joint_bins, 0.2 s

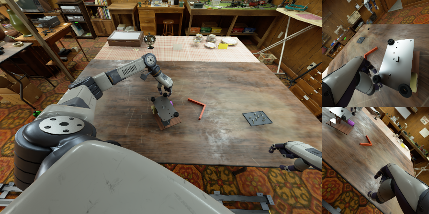R joints 20 77 -28 123 77 -54 -2, 451 -292 152, 0 0 -100, 77 64 0, 28, tips 15 17 125, 15 76 125, 6 43 74, -10 40 66, -21 39 60. L joints 49 54 -48 86 98 -74 -59, 548 284 116, 0 0 -100, -21 98 0, 19, tips 15 -23 125, 15 -71 125, 7 -43 73, -10 -40 66, -21 -39 59. Torso joints 681. Base. Head 32 52. Camera 113 40 625, 52 33 -79, 53 -85 0

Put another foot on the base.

128 128 128 128 128 128 128 75 128 128 128 128 128 128 128 128 128 128 128 128 128 128 128 128 128 128 128 128 128 128 60 128 130 128 128 125 128 128 127 129 128 128 128 128 128 128 128 128 128 128 128 128
